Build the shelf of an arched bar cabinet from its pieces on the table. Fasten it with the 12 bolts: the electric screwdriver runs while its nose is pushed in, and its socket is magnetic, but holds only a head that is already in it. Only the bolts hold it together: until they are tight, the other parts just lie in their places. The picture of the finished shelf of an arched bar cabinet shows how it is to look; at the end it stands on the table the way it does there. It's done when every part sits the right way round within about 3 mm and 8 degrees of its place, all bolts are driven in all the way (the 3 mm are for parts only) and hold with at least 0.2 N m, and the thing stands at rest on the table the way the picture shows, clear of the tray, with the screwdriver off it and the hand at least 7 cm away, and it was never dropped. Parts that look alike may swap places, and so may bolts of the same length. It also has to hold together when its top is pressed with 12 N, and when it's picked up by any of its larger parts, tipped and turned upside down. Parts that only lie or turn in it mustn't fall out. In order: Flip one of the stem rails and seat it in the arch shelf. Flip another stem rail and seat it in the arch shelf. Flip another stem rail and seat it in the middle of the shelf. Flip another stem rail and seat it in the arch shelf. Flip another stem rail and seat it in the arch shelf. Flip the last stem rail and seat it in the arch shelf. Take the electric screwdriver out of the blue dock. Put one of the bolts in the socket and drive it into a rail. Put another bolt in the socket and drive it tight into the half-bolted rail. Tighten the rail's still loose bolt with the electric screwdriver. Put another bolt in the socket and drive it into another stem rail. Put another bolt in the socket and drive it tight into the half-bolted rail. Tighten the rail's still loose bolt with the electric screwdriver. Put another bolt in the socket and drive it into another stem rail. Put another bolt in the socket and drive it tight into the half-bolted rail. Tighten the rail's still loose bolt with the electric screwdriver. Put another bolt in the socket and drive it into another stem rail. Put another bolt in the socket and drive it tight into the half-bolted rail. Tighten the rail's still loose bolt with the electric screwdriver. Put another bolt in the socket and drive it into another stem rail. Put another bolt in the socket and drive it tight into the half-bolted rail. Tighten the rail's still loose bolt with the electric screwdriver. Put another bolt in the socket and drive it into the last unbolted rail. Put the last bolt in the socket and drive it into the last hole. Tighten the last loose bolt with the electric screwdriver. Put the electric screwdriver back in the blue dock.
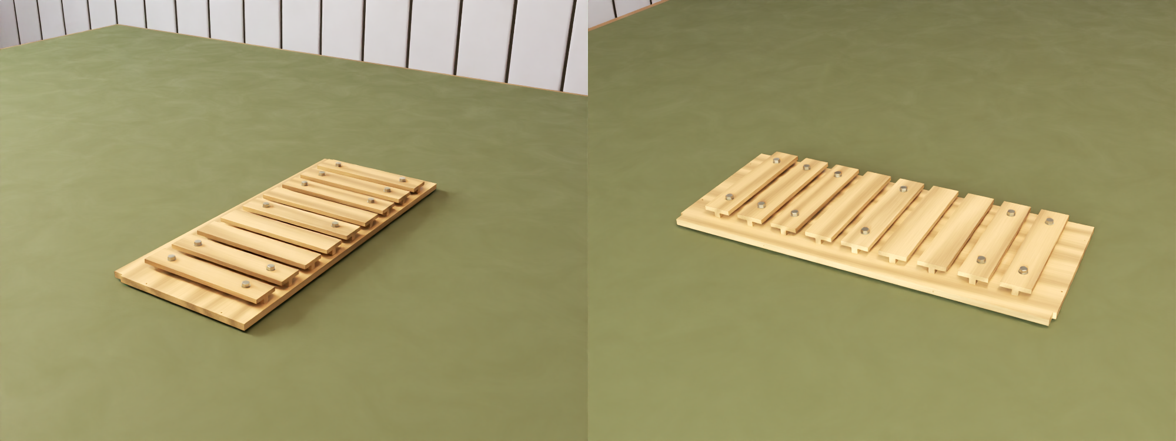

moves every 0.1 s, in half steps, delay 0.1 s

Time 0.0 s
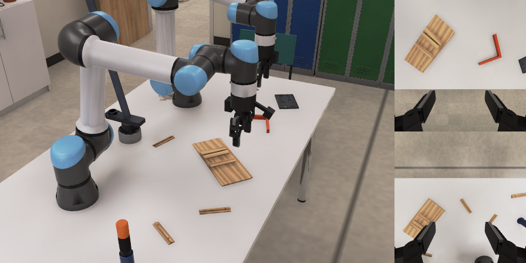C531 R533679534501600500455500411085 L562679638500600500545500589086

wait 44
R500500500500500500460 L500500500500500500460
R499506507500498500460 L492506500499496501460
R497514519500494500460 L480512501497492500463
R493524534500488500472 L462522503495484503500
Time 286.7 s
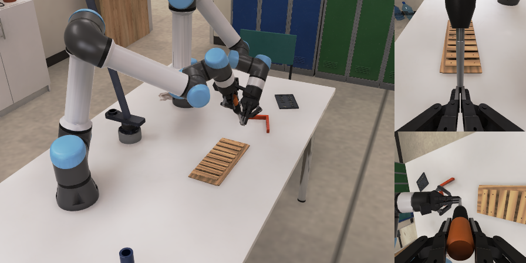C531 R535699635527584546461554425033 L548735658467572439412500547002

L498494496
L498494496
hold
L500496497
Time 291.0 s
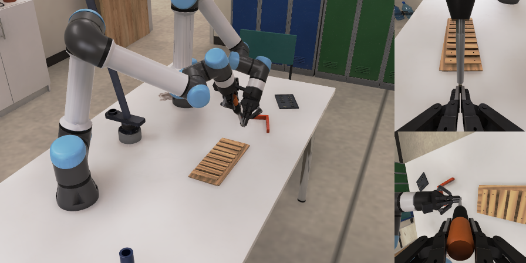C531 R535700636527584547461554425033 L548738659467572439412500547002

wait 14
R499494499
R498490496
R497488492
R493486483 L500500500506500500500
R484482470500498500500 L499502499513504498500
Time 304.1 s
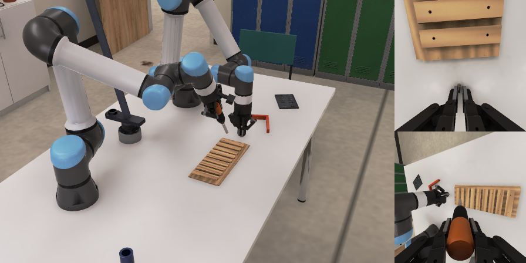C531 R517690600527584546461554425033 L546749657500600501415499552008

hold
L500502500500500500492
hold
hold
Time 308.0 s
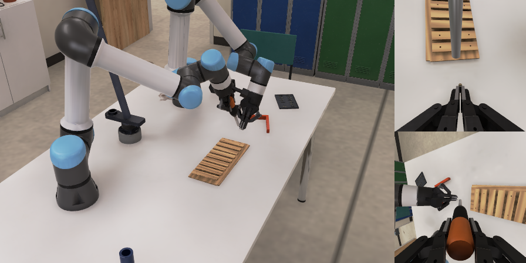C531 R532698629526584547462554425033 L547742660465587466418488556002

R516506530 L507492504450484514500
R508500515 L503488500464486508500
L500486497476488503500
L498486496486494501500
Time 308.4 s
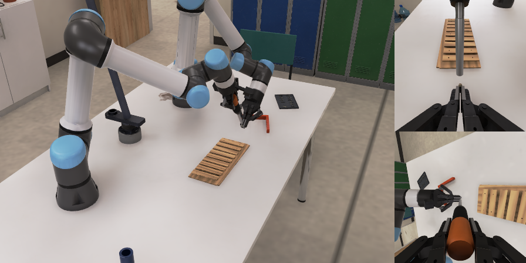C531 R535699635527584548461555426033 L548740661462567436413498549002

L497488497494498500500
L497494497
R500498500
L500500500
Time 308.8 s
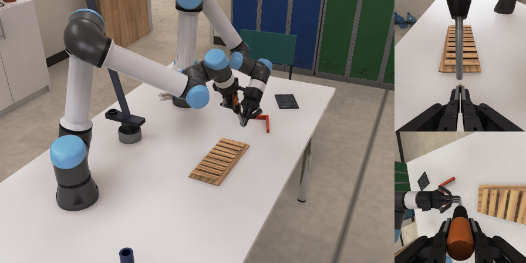C531 R535699635527584548461555426033 L548738660464565433412499547002

hold
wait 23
L500498497
L500494494
L500490494
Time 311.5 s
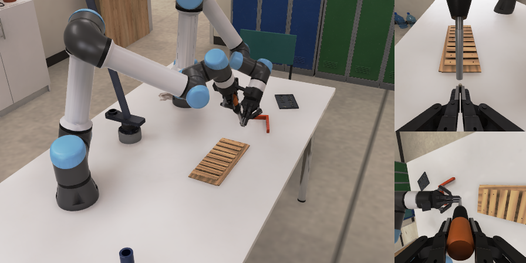C531 R535699635527584548461555426033 L548738660464565433412499547002

L498488493
L497488495
L497490495
L497490495
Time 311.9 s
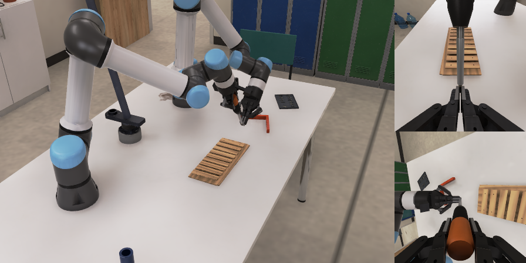C531 R535699635527584548461555426033 L547736659464565433412499547002

L497492495
R501502501 L498492496
L498494496
R501504501
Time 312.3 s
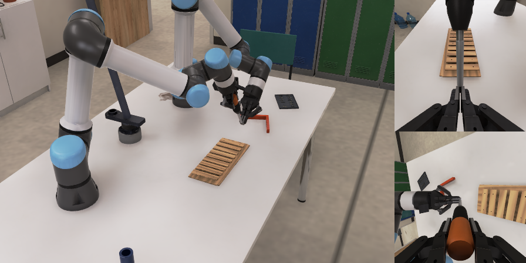C531 R535699635527584548461555426033 L547734658464565434412499547002

hold
L500500500
L501502501
L501502501
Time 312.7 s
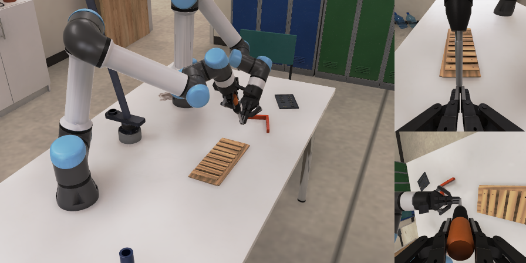C531 R535699635527584547461555426033 L547734658464565434412499548002

L503500500
hold
hold
hold
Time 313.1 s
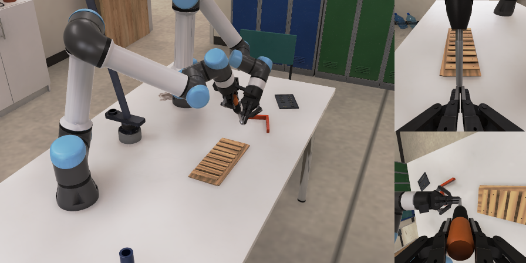C531 R535699635528584548461555426033 L547735658464565433412499548002

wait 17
L500500500
L501502501
L502506504
L503508505
L502510507
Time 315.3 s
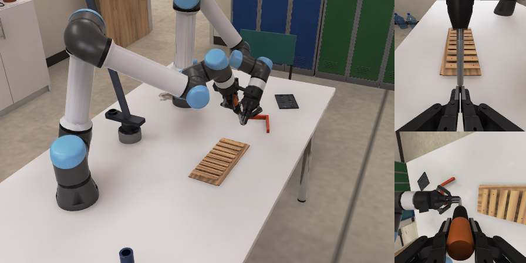C531 R535700635527584548461555426033 L548736659464565433412499547002

L502508504
hold
hold
hold
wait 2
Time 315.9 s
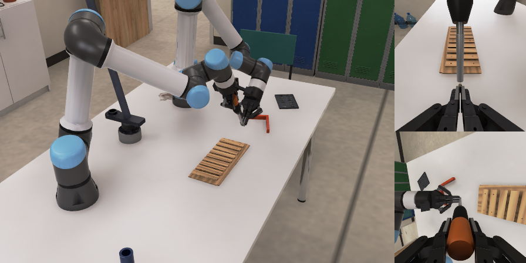C531 R535699635527584548461555426033 L548737660464565433412499547002

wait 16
L500498500
L500496500
L500494497
L500492494
L498490493
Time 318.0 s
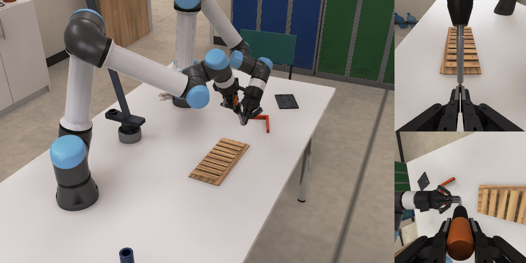C531 R535699635527584548461555426033 L548736659464565433412499547002

L497492495
L498492496
L498492496
L498492496
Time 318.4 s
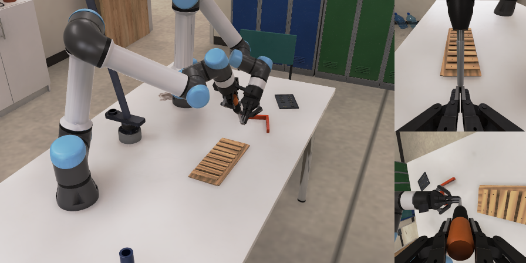C531 R535699635527584548461555426033 L548734658464565434412499547002

L498494496
hold
hold
L499498499
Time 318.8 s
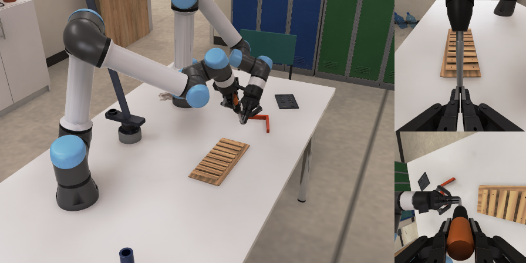C531 R535699635527584548461555426033 L547734658464565434412499548002

L500502500
L501504501
L503504500
L503502500
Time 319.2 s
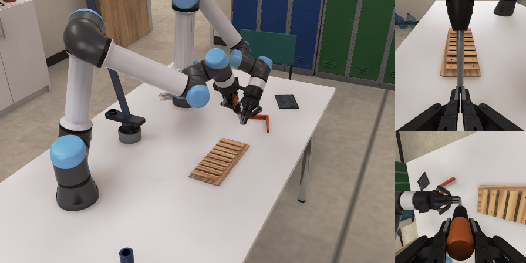C531 R535699635527584548461555426033 L547735658464565433412499548002

hold
hold
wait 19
L499498499
L499496499
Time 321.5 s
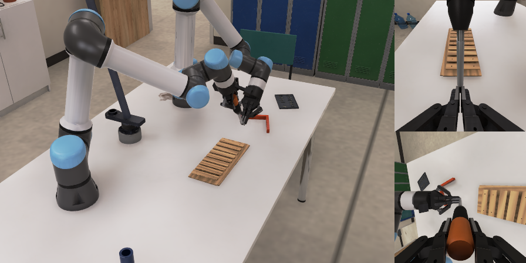C531 R535699635528584547461555426033 L548735658464565433412499547002

L498492496
L498492496
L498492496
hold
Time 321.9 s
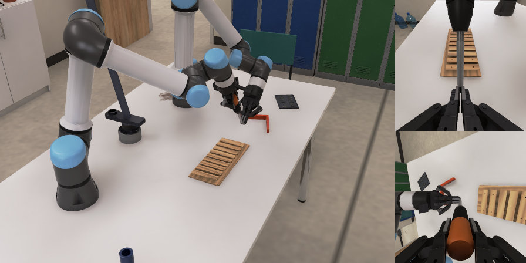C531 R535699635527584548461555426033 L547734658464565434412499547002

hold
L499500499
L501502501
L503504503
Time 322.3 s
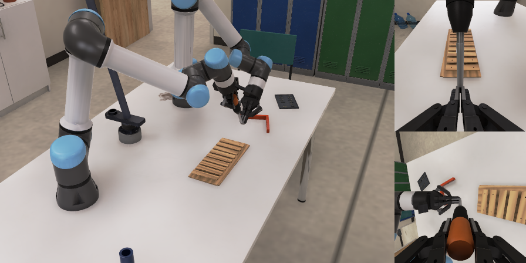C531 R535699635527584547461555426033 L547734658464565434412499548002

L500504503
hold
L501500501
hold
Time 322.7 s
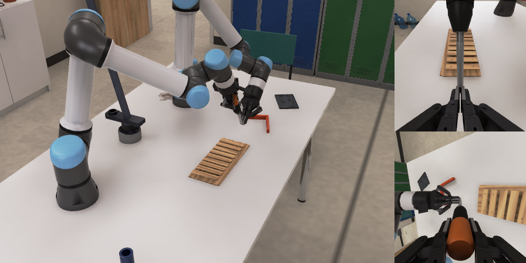C531 R535700635527584548461555426033 L547735658464565433412499547002

hold
R499498499500500500500
hold
hold
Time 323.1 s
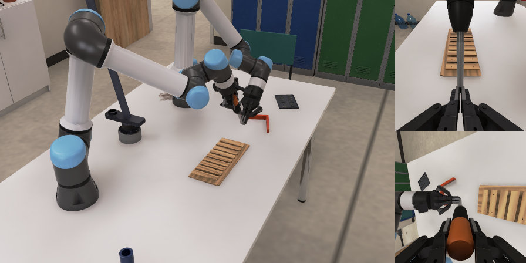C531 R535700635528583548462555426033 L548735659463565433412499547002

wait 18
L500502500500500500514
L500502500500500500508
hold
hold
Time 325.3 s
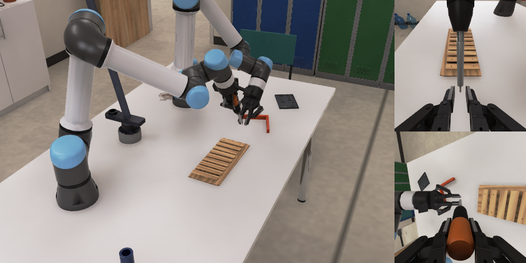C531 R535700635527583548461555426033 L548735659463565433412499548018

hold
hold
hold
hold
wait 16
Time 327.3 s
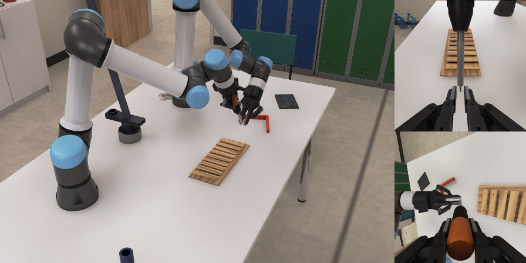C531 R535700635527583548461555426033 L548735659464565433412499547014

hold
hold
hold
hold
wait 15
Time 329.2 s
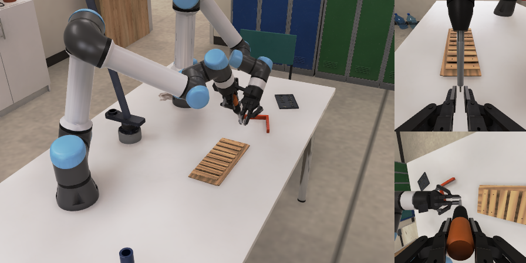C531 R535700635527583548461555426033 L548735659464565433412499547014

hold
hold
hold
hold
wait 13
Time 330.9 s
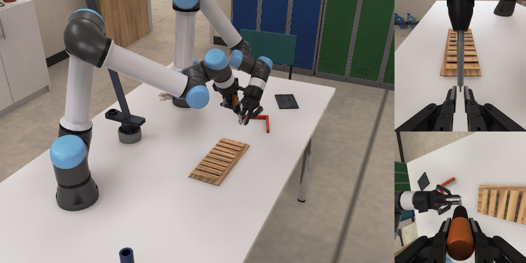C531 R535700635527583548461555426033 L548735659464565433412499547014

hold
hold
hold
hold
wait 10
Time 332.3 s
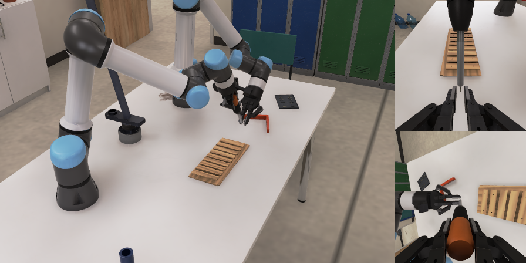C531 R535700635527583548461555426033 L548735659464565433412499547014

hold
hold
hold
hold
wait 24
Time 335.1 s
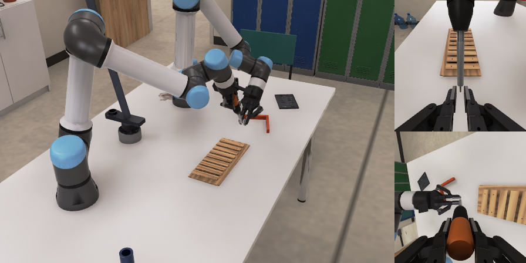C531 R535700635527583548461555426033 L548735659464565433412499547014

hold
hold
hold
hold
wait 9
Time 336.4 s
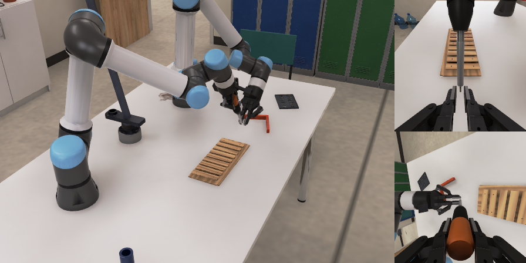C531 R535700635527583548461555426033 L548735659464565433412499547014

hold
hold
hold
hold
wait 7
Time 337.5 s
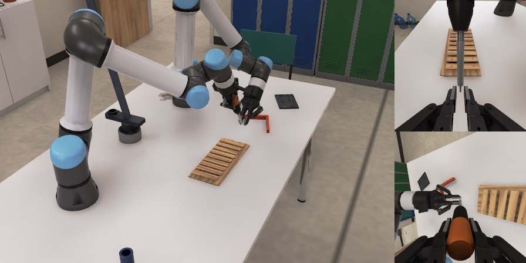C531 R535700635527583548461555426033 L548735659464565433412499547014

hold
hold
hold
hold
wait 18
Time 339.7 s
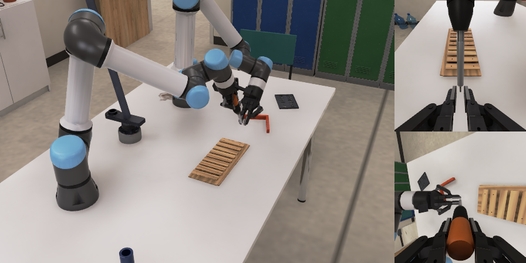C531 R535700635527583548461555426033 L548735659464565433412499547014

hold
hold
hold
hold
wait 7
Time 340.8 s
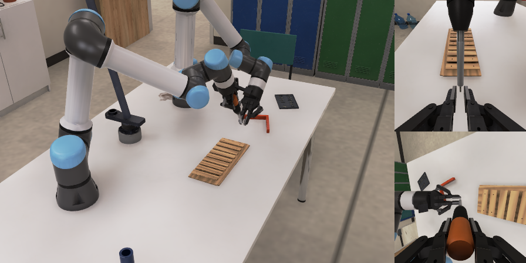C531 R535700635527583548461555426033 L548735659464565433412499547014

hold
hold
hold
hold
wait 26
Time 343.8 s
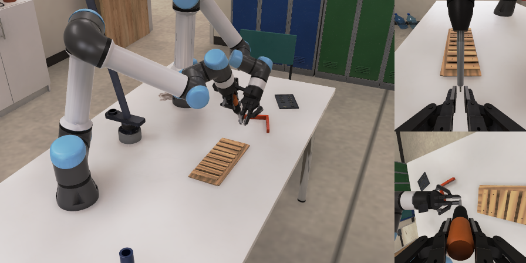C531 R535700635527583548461555426033 L548735659464565433412499547014

hold
hold
hold
hold
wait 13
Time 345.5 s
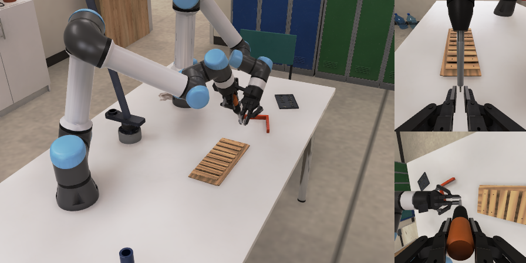C531 R535700635527583548461555426033 L548735659464565433412499547014

hold
hold
hold
hold
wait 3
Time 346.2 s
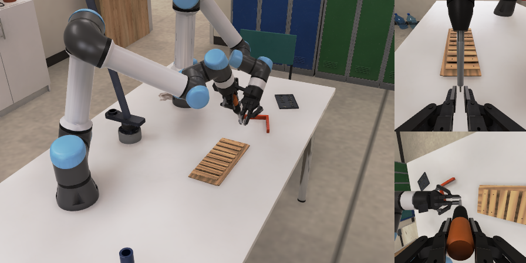C531 R535700635527583548461555426033 L548735659464565433412499547014

hold
hold
hold
hold
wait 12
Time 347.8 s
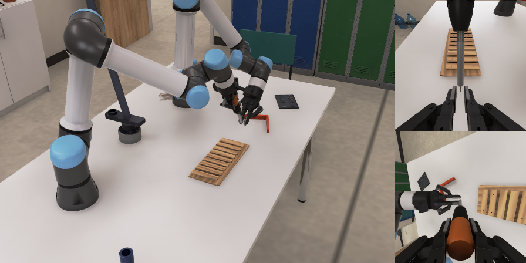C531 R535700635527583548461555426033 L548735659464565433412499547014

hold
hold
hold
hold
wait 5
